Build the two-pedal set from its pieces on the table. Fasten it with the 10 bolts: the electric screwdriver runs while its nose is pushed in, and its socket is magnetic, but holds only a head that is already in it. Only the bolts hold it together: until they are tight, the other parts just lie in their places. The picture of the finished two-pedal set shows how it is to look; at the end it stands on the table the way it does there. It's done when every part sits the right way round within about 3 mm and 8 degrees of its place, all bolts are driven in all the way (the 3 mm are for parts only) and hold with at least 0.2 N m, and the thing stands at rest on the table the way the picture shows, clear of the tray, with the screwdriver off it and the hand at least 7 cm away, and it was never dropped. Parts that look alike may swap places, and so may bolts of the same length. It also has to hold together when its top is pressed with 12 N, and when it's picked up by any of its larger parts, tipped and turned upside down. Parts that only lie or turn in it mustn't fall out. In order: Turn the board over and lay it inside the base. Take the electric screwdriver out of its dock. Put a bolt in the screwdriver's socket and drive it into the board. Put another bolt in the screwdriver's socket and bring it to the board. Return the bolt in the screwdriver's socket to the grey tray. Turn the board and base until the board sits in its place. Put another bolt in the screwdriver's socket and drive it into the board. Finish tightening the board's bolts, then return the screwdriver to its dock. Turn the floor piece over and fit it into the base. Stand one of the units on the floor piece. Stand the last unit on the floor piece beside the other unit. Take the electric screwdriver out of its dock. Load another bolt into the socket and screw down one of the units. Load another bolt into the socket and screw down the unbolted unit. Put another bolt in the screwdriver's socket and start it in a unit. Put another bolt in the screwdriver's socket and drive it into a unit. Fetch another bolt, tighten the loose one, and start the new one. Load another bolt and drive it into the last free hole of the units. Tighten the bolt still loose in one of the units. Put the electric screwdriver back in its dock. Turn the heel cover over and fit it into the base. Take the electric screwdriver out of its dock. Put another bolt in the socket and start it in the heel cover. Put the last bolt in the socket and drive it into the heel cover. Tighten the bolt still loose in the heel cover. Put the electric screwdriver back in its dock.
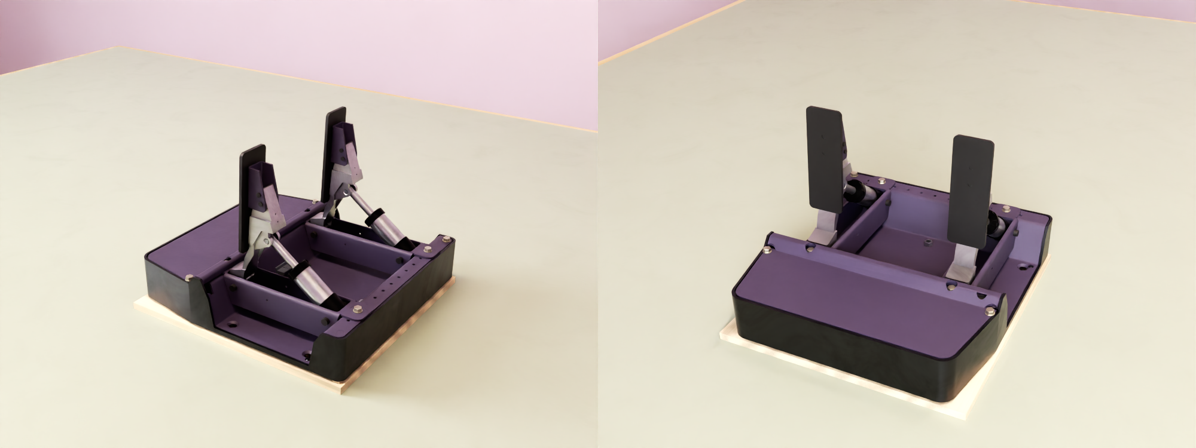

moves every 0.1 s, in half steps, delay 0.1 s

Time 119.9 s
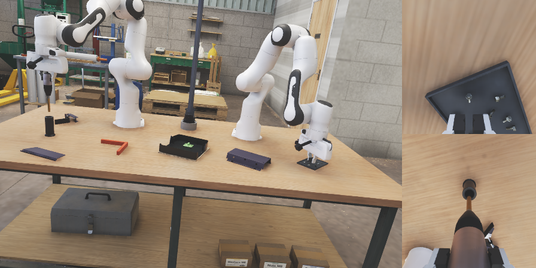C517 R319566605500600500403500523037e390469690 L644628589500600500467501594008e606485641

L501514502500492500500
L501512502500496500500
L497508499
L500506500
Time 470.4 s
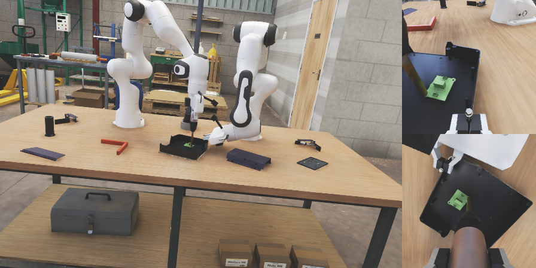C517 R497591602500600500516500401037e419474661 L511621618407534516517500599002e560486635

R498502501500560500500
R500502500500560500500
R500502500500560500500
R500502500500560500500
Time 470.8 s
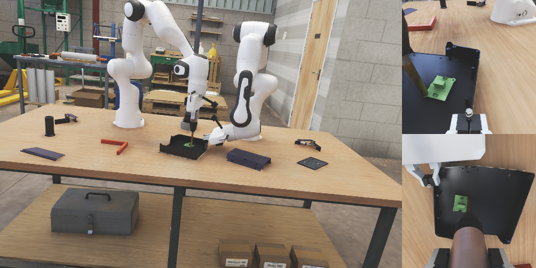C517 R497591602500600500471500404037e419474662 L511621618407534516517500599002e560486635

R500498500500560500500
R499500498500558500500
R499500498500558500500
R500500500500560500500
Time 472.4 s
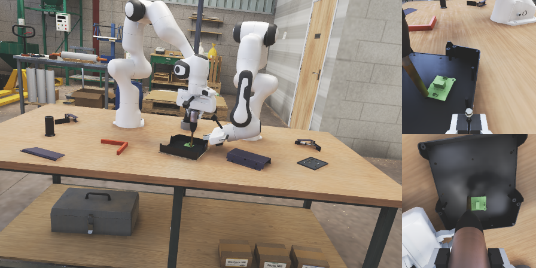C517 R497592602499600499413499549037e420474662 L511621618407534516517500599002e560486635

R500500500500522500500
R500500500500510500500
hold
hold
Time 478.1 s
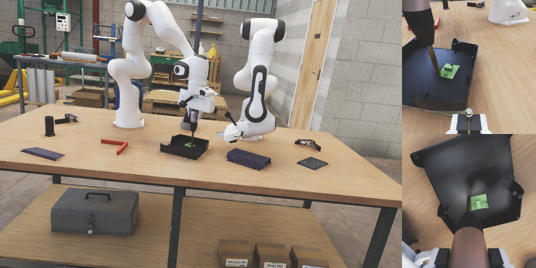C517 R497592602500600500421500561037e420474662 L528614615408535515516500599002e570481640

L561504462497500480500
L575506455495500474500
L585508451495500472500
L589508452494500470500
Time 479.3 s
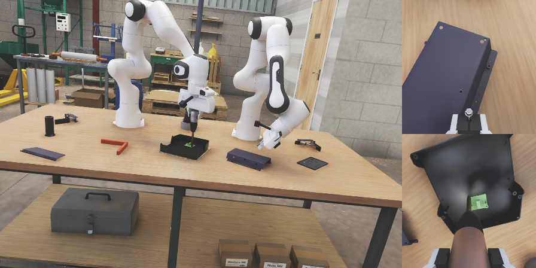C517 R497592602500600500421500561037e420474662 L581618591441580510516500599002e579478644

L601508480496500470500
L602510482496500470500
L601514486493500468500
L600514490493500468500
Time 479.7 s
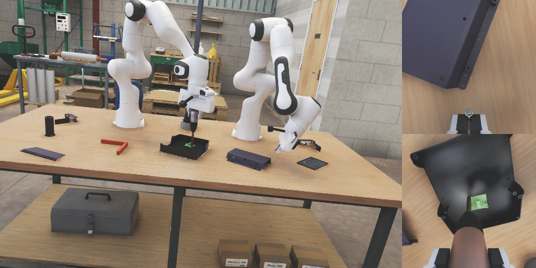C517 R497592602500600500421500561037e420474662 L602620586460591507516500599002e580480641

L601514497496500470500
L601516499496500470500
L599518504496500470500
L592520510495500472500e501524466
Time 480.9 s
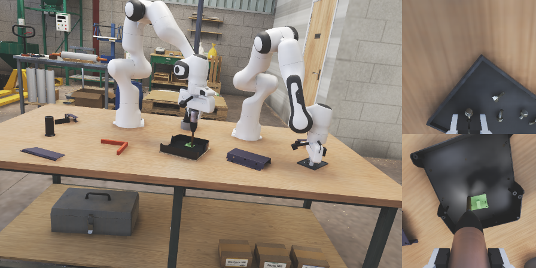C517 R497592602500600500421500561037e420474662 L644632588500600500516500599002e585492626

hold
L501504502
hold
hold
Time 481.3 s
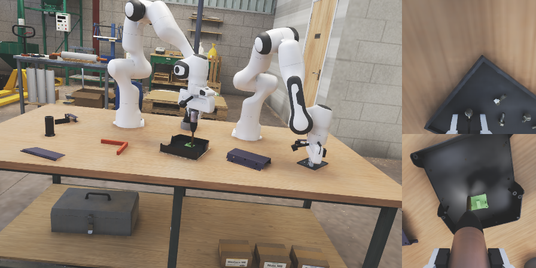C517 R497592602500600500421500561037e420474662 L644633588499600500516500599002e585492625

L500498500499500498515
L500498500499500498508
hold
hold
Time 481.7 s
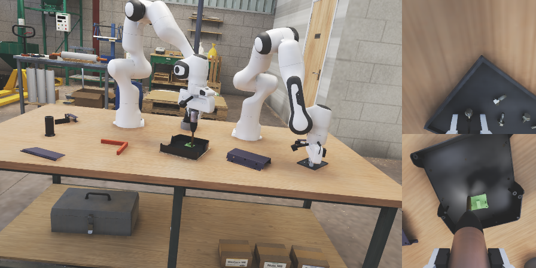C517 R497592602500600500421500561037e420474662 L644632588500600500516500599006e585492625

hold
hold
hold
L500498500
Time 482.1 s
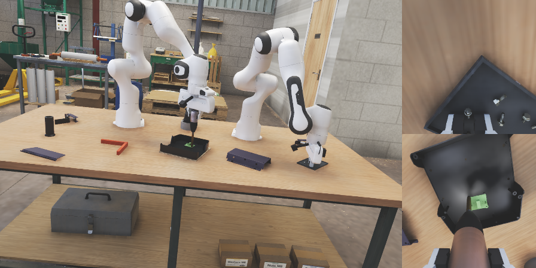C517 R497592602500600500421500561037e420474662 L644632588500600500516500599010e585492625

L500494500
L498488501
L498482501
L500480500
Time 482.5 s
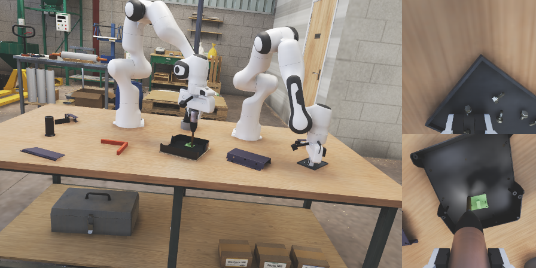C517 R497592602500600500421500561037e420474662 L644632588500600500516500599010e585491626

L501480497
L502484499
L499488498
hold
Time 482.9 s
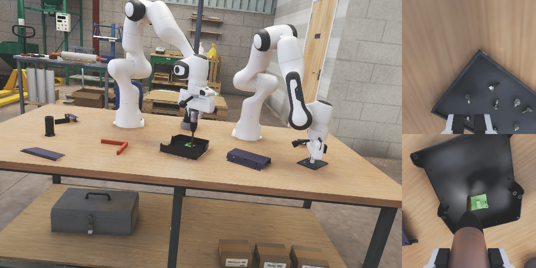C517 R497592602500600500421500561037e420474662 L644628588500600500516500599010e584489629

hold
hold
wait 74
R500500500501498502500
R500500500499482503500
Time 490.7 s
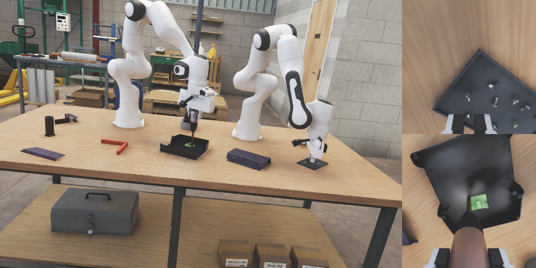C517 R497592602500600500421500561037e420474662 L644627588500600500516500599010e583488629

R500500500499460503500
R497500499501430502500
R497500499501406502500
R500500500499396503500
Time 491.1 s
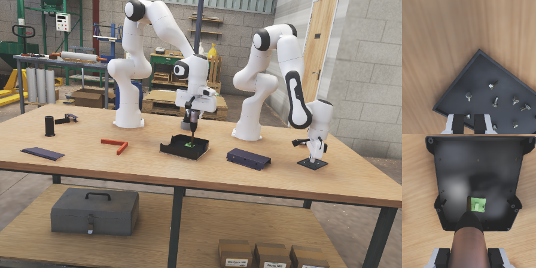C517 R497592602501600500403501525037e420474662 L644627588500600500516500599010e583488629

R501500502497396503500
R497500499501400502500
R498500501499410503500
R500500500499430503500
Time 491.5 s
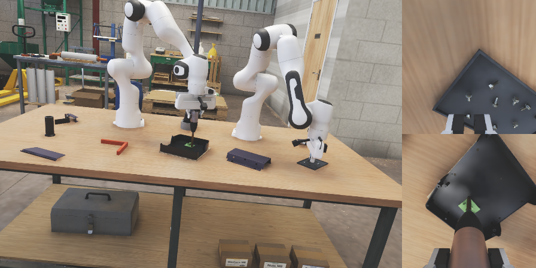C517 R497592602501600500413501451037e419474662 L644627588500600500516500599010e583488629

R500500500499452503500
R500500500499476503500
hold
hold
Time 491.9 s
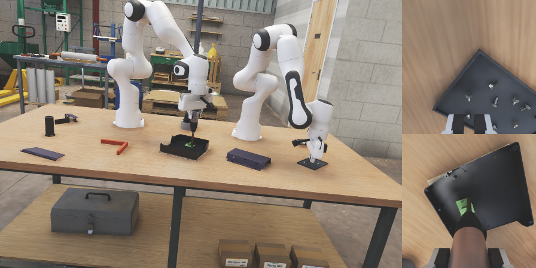C517 R497592602501600500432500427037e419474662 L644627588500600500516500599010e583488629

R497500499501500502500
hold
hold
hold
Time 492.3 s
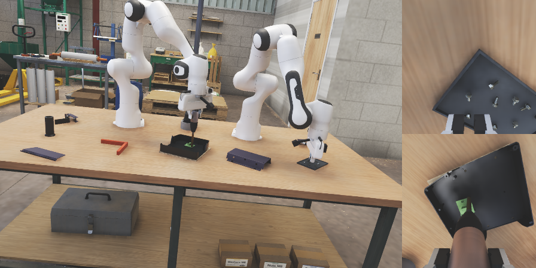C517 R497592602501600500432501427037e419474662 L644627588500600500516500599010e583488629

hold
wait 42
R500500500499504503500
R500500500499512503500
R497500499499524503500
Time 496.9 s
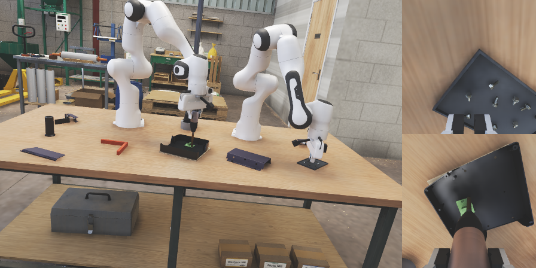C517 R497592602501600500431501428037e419474662 L644627588500600500516500599010e583488629

R497500499501534502500
R497500499499546503500
R497500499499554503500
R497500499499558503500
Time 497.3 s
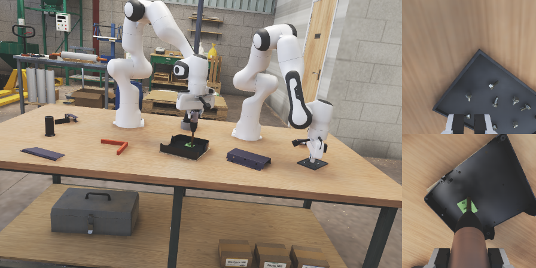C517 R497592602501600500415501447037e419474662 L644627588500600500516500599010e583488629

R497500499499558503500
R498500501499558504500
R497500499501556502500
R498500501501550502500
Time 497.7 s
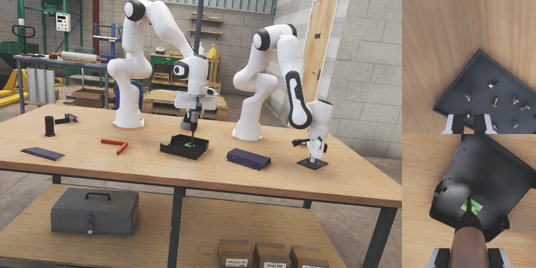C517 R497592602501600500401501488037e420474662 L644627588500600500516500599010e583488629

R498500501499544503500
R500500500499532504500
R499500498501518502500
R497500499501508502500
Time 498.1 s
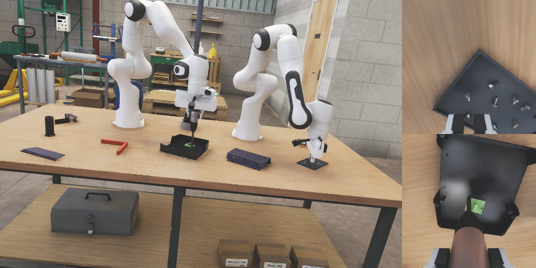C517 R497592602500600499402500520037e420474662 L644627588500600500516500599010e583488629

hold
hold
hold
hold
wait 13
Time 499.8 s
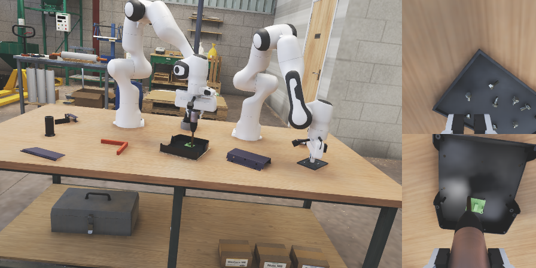C517 R497592602501600500403501524037e420474662 L644627588500600500516500599010e583488629

hold
hold
hold
hold
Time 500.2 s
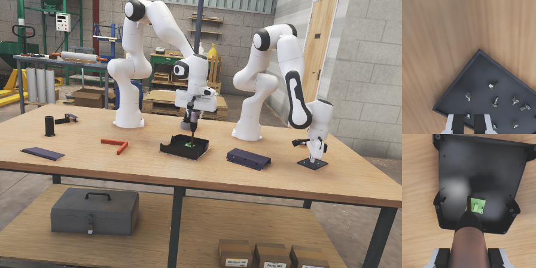C517 R497592602501600500403501524037e420474662 L644627588500600500516500599010e583488629

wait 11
L500498500501500502496
L494498494
L484496484501500504500
L462492471503500509497
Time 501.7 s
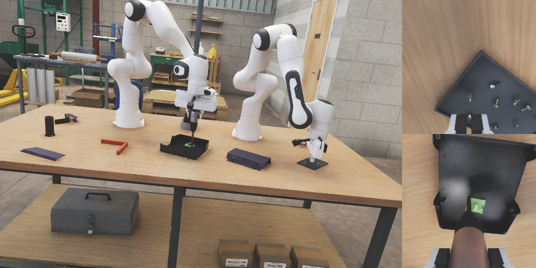C517 R497592602501600500403501524037e420474662 L643626587499600500516500599001e583488629

L444486462503500516500
L422482459503502520500
L409482468504500524500
L397482477505500528500
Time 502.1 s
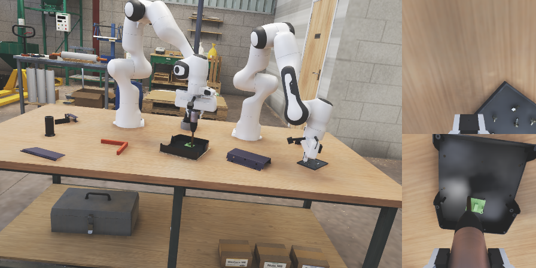C517 R497592602501600500403501524037e420474662 L632624581489599502516500599000e580487631

L392482489506500530500
L390482500504502530500
L389482509504502528500
L391484515505500528500
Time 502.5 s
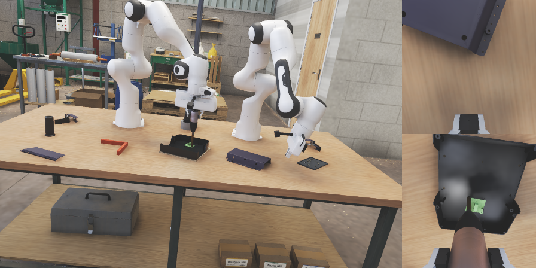C517 R497592602501600500403501524037e420474662 L610620578470595506517499599000e579483636

L392486518506500530500
L395488526506500530500
L396486530504500530500
L398488535504502530500
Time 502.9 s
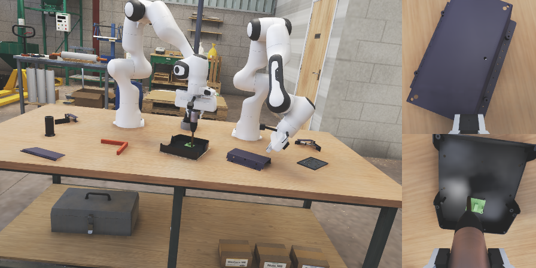C517 R497592602501600500403501524037e420474662 L587617581451587509517499599000e577479641

L399490539506502530500
L399490544506500530500
L401492545506500530500
L404494546506500530500
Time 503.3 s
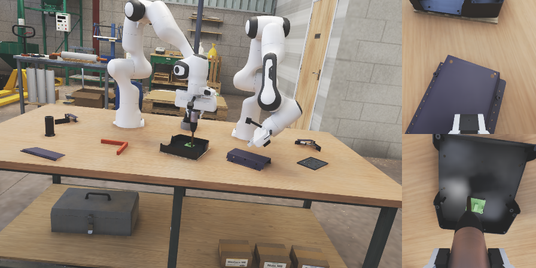C517 R497592602501600500403501524037e420474662 L562615591433573513518499598000e576478645

L405498550504500530500
L408498553504500528500
L411498554505500528500e476506491
L411500554506500530500
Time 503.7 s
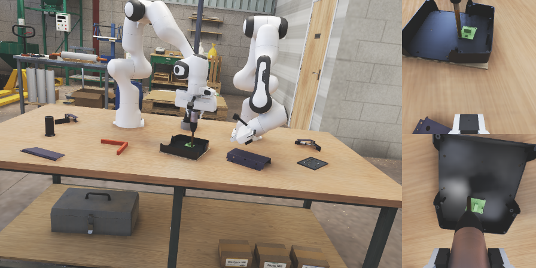C517 R497592602501600500403501524037e420474662 L542614601419557515518500598000e573478645

L411506554505500528500
L415512553505500526500
L422514548503498522500
L437516539503498516500
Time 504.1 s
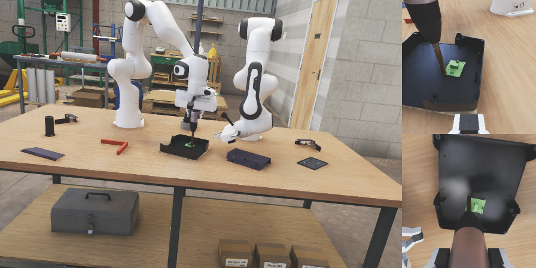C517 R497592602501600500403501524037e420474662 L523615612410540517519500598000e567480641

L451516530501500510500
L468514517
L480510509
L492506503
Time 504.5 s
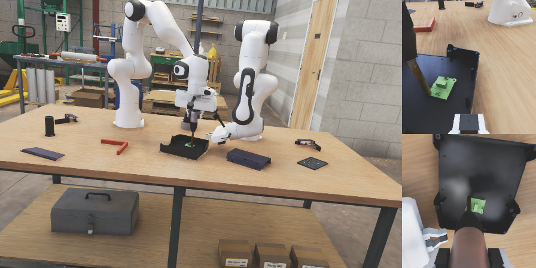C517 R497592602501600500403501524037e420474662 L513618617408534517518500598000e562484637

hold
L500500500
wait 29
L500502500
hold
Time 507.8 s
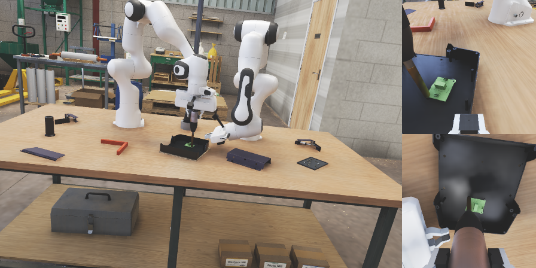C517 R497592602501600500403501524037e420474662 L513619618408534517518500598000e561485636

L498504501
hold
L498504501
hold
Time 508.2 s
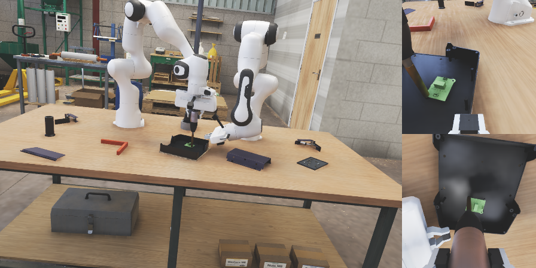C517 R497592602501600500403501524037e420474662 L513619618408534517518500598000e561485636

L500504500
hold
L498502501
L497502499
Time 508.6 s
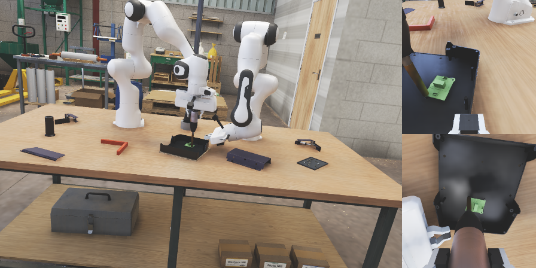C517 R497592602501600500403501524037e420474662 L512620618408534517518500598000e561486635

hold
L500502500
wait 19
R499498498
R499492498
R499486498
R498474501
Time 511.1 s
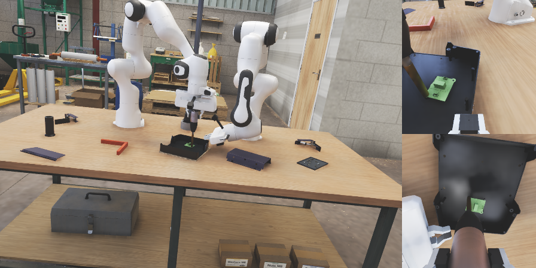C517 R497592602501600500403501524037e420474662 L512620618408534517518500598000e560486635

R500464500
R496456499
R486454496 L503502501
R469456490 L506498500
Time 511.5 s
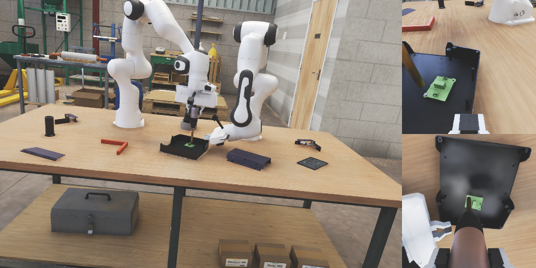C517 R496585602499600499403499524037e417472666 L512620618408534517518500598000e560486635

R450462484 L510496499
R431468478 L516490497
R417472476 L526486495
R410476474e457492528 L538482493
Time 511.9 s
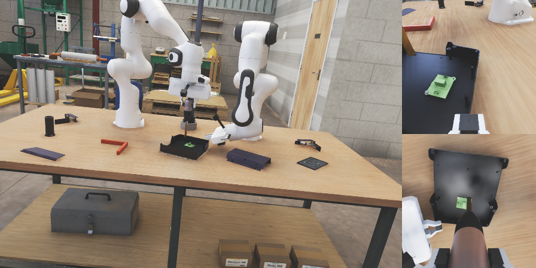C517 R486577599500600499403500524037e411470672 L514619617408534517518500598000e562485636

R409476477 L546480492
R409478477 L546480492
R409478477 L543482489
R409478477 L533488493
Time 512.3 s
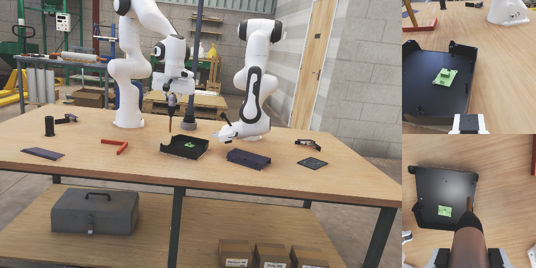C517 R469573594500600499403500524037e402469679 L522616616408534517518500598000e567482639

R409474477 L523492494
R410474472 L512496498
R410474472
R410476472
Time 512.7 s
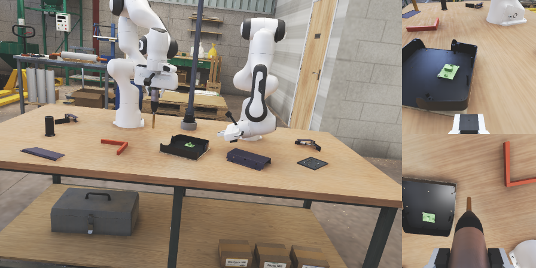C517 R447568588500600499403500524037e395469685 L529613615408534517518500598000e570481640

R410476474
R413478475
R415478475
R413476475
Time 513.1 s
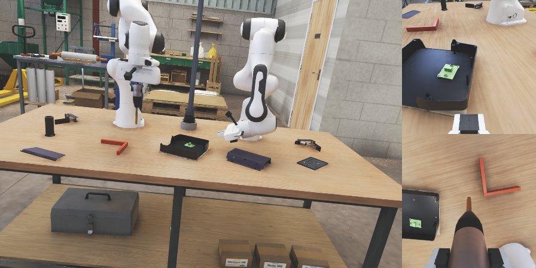C517 R430564583500600500403500524037e392469689 L529613615408534517518500598000e570481640

R409476477
R409474477
R409476477
R416478478
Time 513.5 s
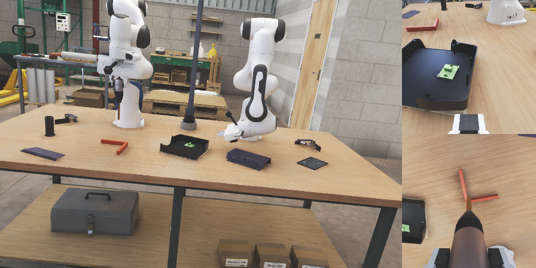C517 R409558577500600500403500524037e390469690 L529613615408534517518500598000e570481640

R426482481
R444486486
R463492490
R483494493500500500500
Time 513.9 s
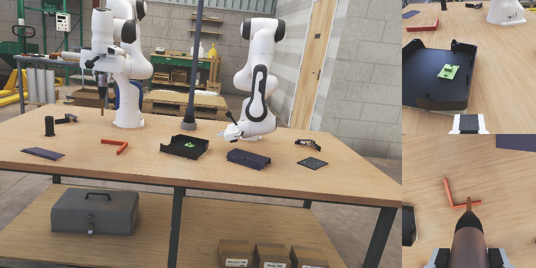C517 R393555573500600500403500524037e389469689 L529613615408534517518500598000e570481640

hold
R500498500
hold
hold
